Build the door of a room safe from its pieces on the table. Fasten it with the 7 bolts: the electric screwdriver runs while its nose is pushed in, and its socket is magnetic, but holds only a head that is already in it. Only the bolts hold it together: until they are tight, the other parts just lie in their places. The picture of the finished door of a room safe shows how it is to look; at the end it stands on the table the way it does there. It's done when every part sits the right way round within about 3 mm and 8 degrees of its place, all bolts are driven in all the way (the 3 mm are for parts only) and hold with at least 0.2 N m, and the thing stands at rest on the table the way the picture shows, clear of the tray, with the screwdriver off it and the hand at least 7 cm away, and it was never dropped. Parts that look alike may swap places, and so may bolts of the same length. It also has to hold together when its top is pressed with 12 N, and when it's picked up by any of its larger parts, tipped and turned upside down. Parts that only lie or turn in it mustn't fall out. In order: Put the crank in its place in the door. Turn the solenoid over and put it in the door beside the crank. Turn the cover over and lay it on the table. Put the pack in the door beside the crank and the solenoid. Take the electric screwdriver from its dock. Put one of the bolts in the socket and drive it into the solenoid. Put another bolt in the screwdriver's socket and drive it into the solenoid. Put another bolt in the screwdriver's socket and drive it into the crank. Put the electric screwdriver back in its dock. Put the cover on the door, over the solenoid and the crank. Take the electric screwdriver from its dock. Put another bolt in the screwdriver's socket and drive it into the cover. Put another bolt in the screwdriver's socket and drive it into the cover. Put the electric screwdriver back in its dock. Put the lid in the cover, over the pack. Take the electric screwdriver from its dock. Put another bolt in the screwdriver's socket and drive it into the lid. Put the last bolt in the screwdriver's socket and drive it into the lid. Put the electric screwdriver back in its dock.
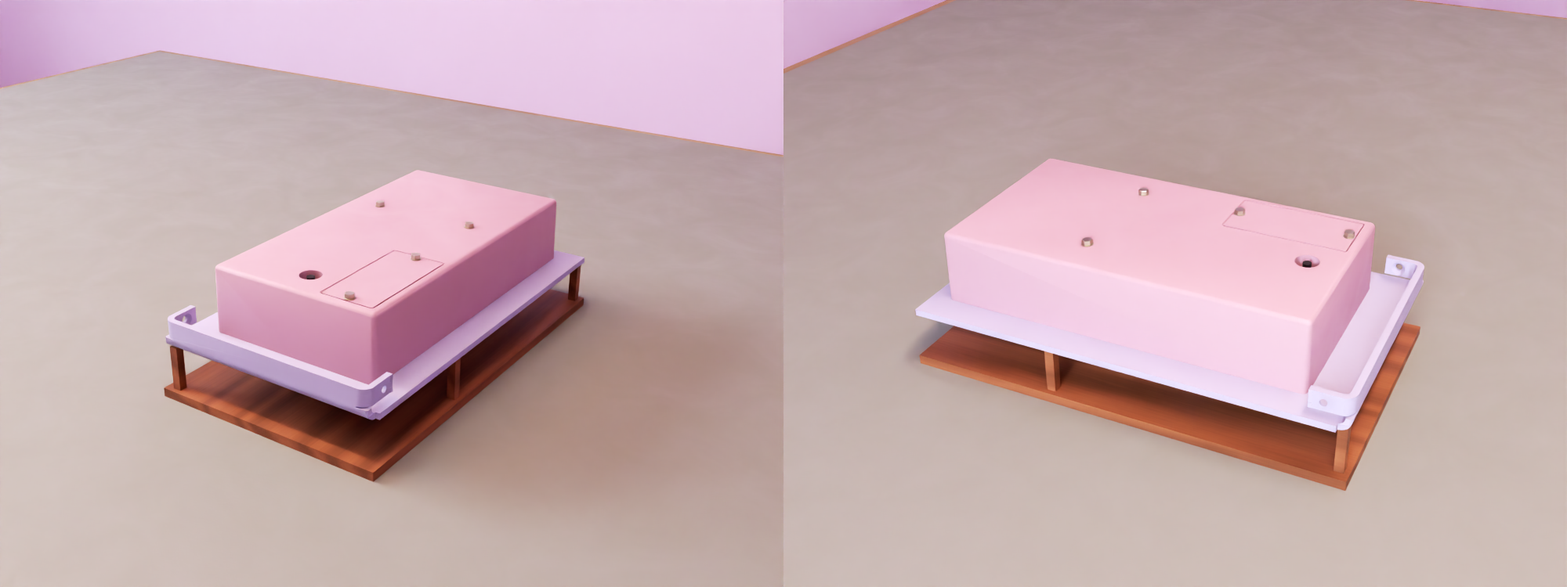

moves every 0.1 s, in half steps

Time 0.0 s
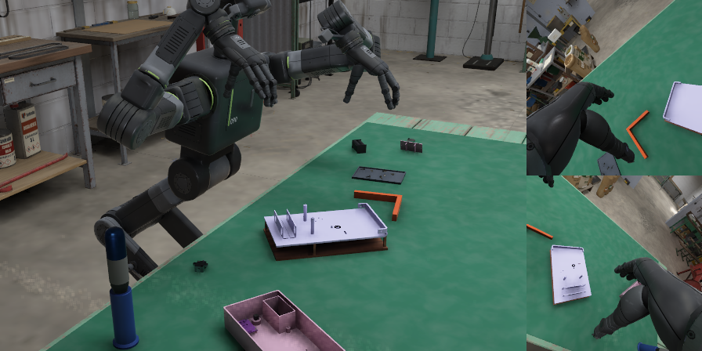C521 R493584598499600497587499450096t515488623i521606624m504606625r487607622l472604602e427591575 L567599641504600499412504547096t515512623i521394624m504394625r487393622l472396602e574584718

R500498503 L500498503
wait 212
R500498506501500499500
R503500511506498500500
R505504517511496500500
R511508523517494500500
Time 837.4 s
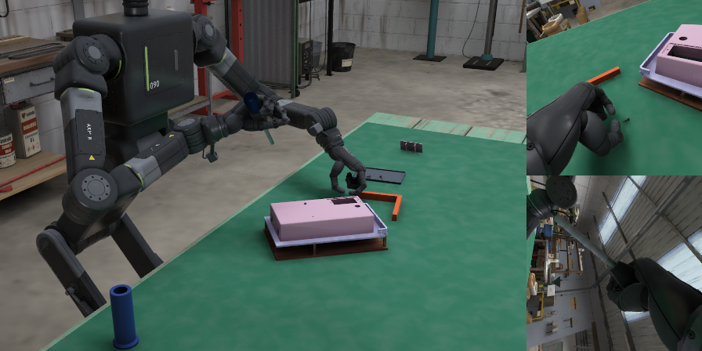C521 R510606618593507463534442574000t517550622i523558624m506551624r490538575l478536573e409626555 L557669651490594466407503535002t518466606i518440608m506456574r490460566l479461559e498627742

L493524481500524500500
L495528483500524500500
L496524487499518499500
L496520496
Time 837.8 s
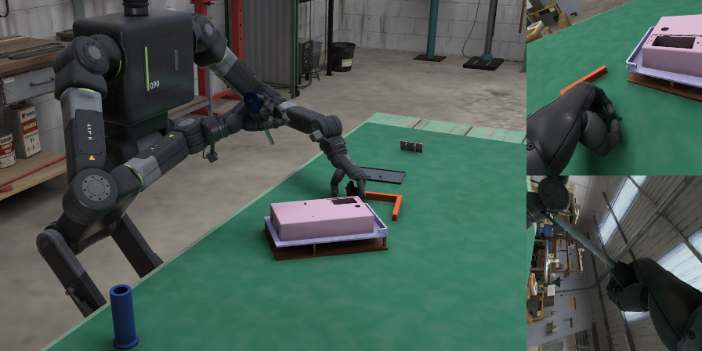C521 R510606618593507463534442574000t517550622i523558624m506551624r490538575l478536573e409626555 L556673648485594468412502548002t518466606i518440608m506456574r490460566l479461559e500626740

L496514498
hold
hold
L499498501
hold
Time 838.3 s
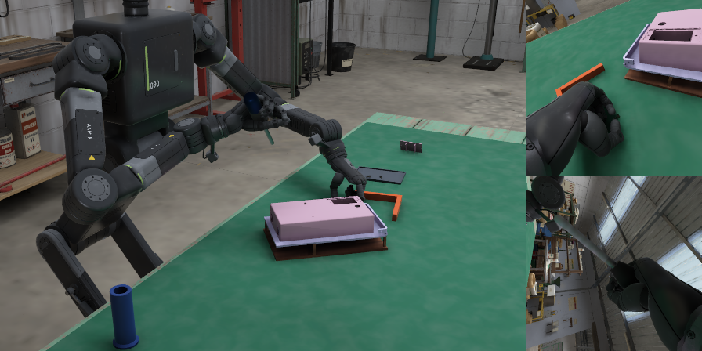C521 R510606618593507463534442574000t517550622i523558624m506551624r490538575l478536573e409626555 L555676648485594468413503550002t518466606i518440608m506456574r490460566l479461559e499626740

hold
L500498500
L500500500
L500502500
L499504499
L497504500
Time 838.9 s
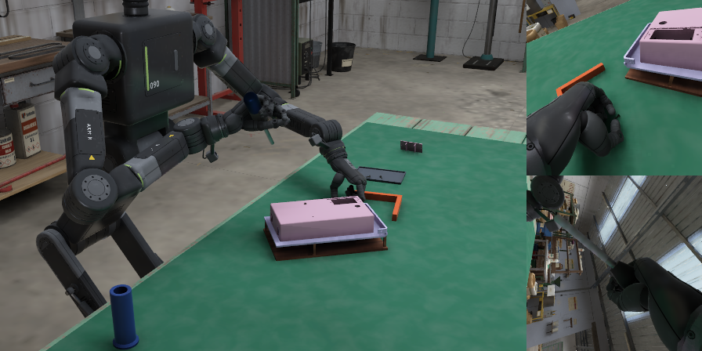C521 R510606618593507463534442574000t517550622i523558624m506551624r490538575l478536573e409626555 L556676648485594468413503550002t518466606i518440608m506456574r490460566l479461559e499626740

L497506500
R499498499
hold
hold
Lt499500501
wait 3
Lt499497501i500504501
Lt500496500
L499504499i501505500
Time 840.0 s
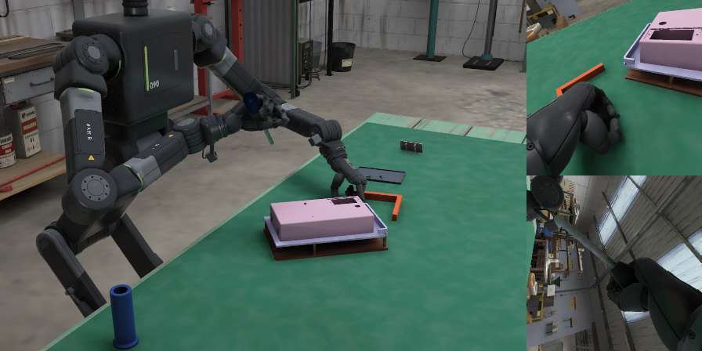C521 R510606618593507463534442574000t517550622i523558624m506551624r490538575l478536573e409626555 L556676648485594468413504550000t518463606i518443608m506457574r490460566l479461559e499627740

Li501506499
Lt500498500
hold
L497504500t500498501
